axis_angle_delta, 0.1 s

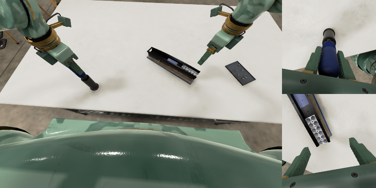R 496 -274 152, 0 0 -100, 70 -71 0, 85. L 382 283 164, -1 0 -100, -51 -86 0, 33. Base. Camera 167 4 484, 36 2 -93, 7 -100 0

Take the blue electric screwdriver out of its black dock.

right position: 0.0 0.0 0.0
left position: 0.0 0.0 3.4; rotation: 0.54 -0.78 0.32 0.1; gripper: 0.0
base: 0.0 0.0 0.0
